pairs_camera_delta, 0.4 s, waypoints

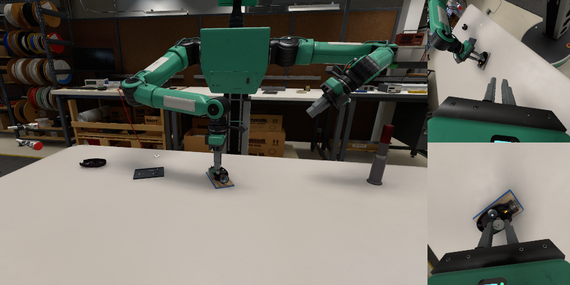R 15 79 837, 0 95 32, -17 31 -93, 26. L 356 -110 823, -70 63 34, 67 42 61, 14. Base. Camera 1170, 0 -95 -33

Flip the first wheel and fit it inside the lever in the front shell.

R: position x=+1 y=+5 z=+2 rotation rx=+0.2 ry=-0.2 rz=-0.1 grip=-26 | L: position x=+0 y=+0 z=+0 | base forward=+0 left=+0 turn_left=+0.0
